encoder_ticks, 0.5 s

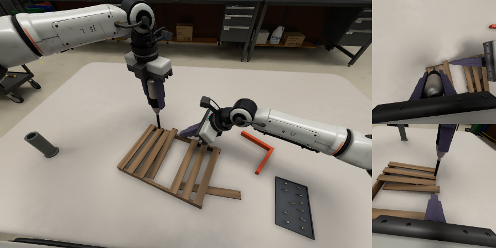R joints 67 29 -84 94 -103 43 -10, 510 59 41, 22 65 -72, 95 -31 1, 0. L joints 99 29 -94 79 -84 90 26, 545 158 160, 4 0 -100, -40 -92 -1, 36. Torso joints 298. Base. Head 6 48. Camera 147 9 506, 67 7 -74, 11 -99 0
2814,2375,1088,3117,870,2533,1929,0,3176,2379,977,2946,1094,3075,2347,36,298,0,0,2048,2121,2594

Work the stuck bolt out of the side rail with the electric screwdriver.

2802,2363,1076,3094,867,2533,1920,0,3161,2380,972,2947,1086,3062,2346,0,302,0,0,2048,2121,2594
